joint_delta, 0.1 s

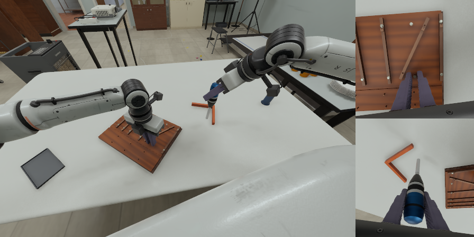R joints 101 81 -92 130 -100 68 -147, 460 -285 182, 51 18 -84, -33 95 0, 37. L joints 85 12 -95 94 84 -85 -143, 419 -5 37, 1 0 -100, -71 -71 -1, 14. Torso joints 289. Base. Head -20 50. Camera 143 -26 494, 60 -22 -77, -34 -94 0

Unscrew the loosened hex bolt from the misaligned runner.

R501500501501501501500490 L500500500500500500501486 B500500500
